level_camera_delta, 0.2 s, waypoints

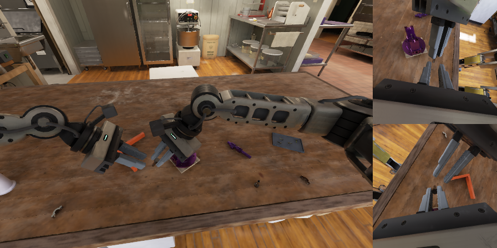R -77 339 251, -56 82 -8, -66 -39 64, 13. L -122 333 242, 70 71 9, 12 0 -99, 19. Base. Camera 473, 0 65 76, 100 0 0

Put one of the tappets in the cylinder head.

R517503527499506482487 L489490499500500500500 B500500500
